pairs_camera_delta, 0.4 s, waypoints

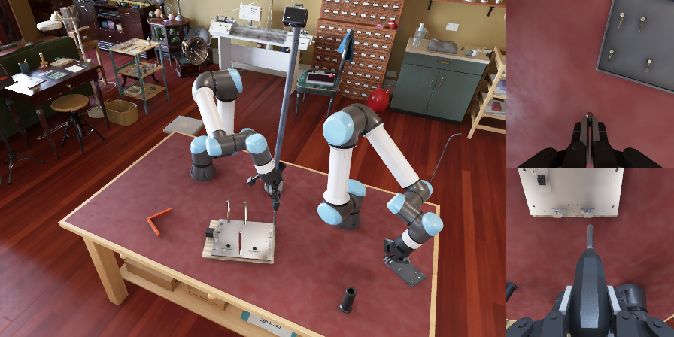R 101 114 1463, 32 77 55, 9 -60 79, 32. L 573 376 1433, -28 64 72, 65 68 -35, 2. Camera 1252, 2 -79 -61

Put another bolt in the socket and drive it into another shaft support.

R: position x=+50 y=-22 z=-56 rotation rx=+0.2 ry=-0.1 rz=+0.1 grip=-10 | L: position x=-58 y=-25 z=+0 rotation rx=+13.4 ry=-10.4 rz=-0.5 grip=-2
